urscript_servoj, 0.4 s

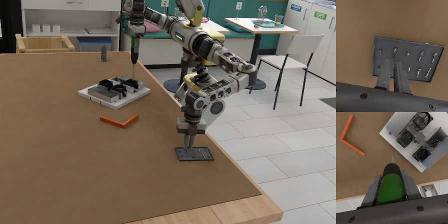R joints 111 -4 -81 74 -71 102 -99, 387 90 301, 0 0 -100, 0 -100 0, 37. L joints 109 98 -122 87 -92 77 -117, 301 589 40, 0 0 -100, -96 29 0, 9. Torso joints 339. Base. Camera 946 1704 818, -39 -81 -44, -92 38 11
servoj([1.9386, -0.0622, -1.4170, 1.2855, -1.2438, 1.7875, -1.7285]) # right
rq_move(168) # right
servoj([1.9059, 1.7162, -2.1272, 1.5170, -1.6043, 1.3407, -2.0462]) # left
rq_move(234) # left
set_torso([0.339])
set_base([0.000, 0.000, 0.0000])

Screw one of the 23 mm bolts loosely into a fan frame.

servoj([1.9405, -0.0627, -1.4154, 1.2839, -1.2426, 1.7894, -1.7287]) # right
rq_move(255) # right
servoj([1.8770, 1.7256, -2.1506, 1.5670, -1.6149, 1.2902, -2.0031]) # left
rq_move(233) # left
